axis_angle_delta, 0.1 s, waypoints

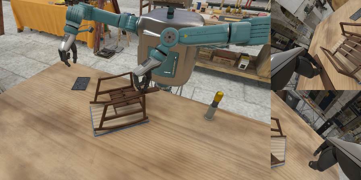R 539 -350 287, 0 0 -100, 100 0 0, 12, tips 15 28 124, 15 66 125, 7 43 74. L 541 47 271, 12 13 -98, -74 67 0, 0, tips 15 -37 124, 16 -56 125, 6 -44 67. Base. Camera 989 238 678, -68 -34 -65, -46 89 1

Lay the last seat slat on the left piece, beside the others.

right position: 0.0 0.0 0.0; gripper: 1.2; thumb: 0.0 0.0 0.0; index: 0.0 0.2 0.0; middle: 0.0 0.1 -0.1
left position: -0.5 -5.0 -1.7; rotation: -0.06 0.10 0.99 2.8; thumb: 0.1 -0.6 -0.2; index: 0.1 0.6 -0.2; middle: 0.0 0.0 0.0
base: 0.0 0.0 0.0
